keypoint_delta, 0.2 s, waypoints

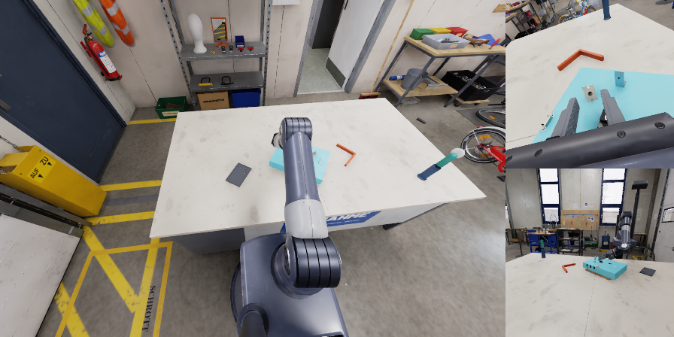R 335 734 661, 88 46 9, 10 0 -99, 37. Base. Head -6 54. Camera 843, 0 81 59, 100 0 0

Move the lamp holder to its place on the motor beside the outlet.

R502501500500500500500500500 B500500500
